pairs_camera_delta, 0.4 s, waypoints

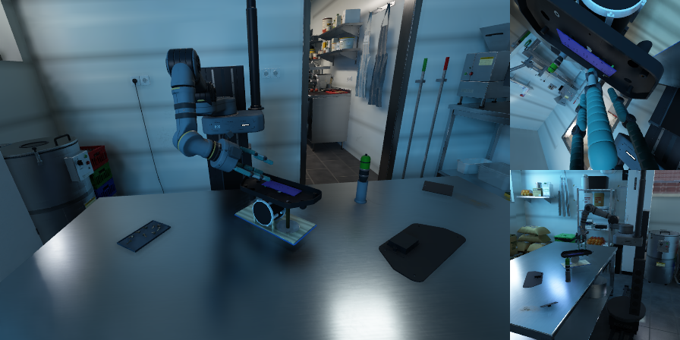R 37 3 896, 81 30 50, -44 88 19, 56. Base. Camera 512, -5 -93 -37

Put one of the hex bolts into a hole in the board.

position x=+1 y=-1 z=-2 rotation rx=-7.8 ry=-19.3 rz=+19.9 | base forward=+0 left=+0 turn_left=+0.0
